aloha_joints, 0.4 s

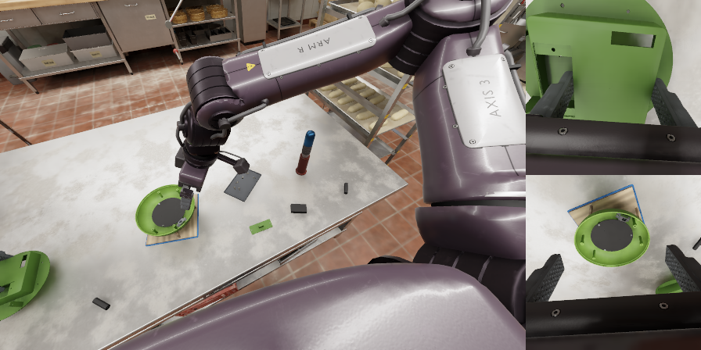R joints 117 20 -109 111 -52 10 120, 444 58 261, 16 34 -93, -91 42 0, 110. L joints 87 61 -123 41 -64 25 -8, 457 644 64, -1 0 -100, 99 10 -1, 80. Torso joints 729. Base. Head -18 53. Camera 127 -19 672, 57 -19 -80, -31 -95 0
[1.514, 1.062, -2.142, 0.707, -1.109, 0.434, -0.138, 0.73, 2.050, 0.354, -1.906, 1.935, -0.905, 0.182, 2.088, 1.00, 0.729, 0.000, 0.000, 0.000, -0.317, 0.924]

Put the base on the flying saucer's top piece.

[1.622, 1.197, -1.973, 1.106, -1.257, 0.174, 0.293, 0.64, 2.050, 0.354, -1.906, 1.933, -0.904, 0.182, 2.088, 1.00, 0.729, 0.000, 0.000, 0.000, -0.317, 0.924]
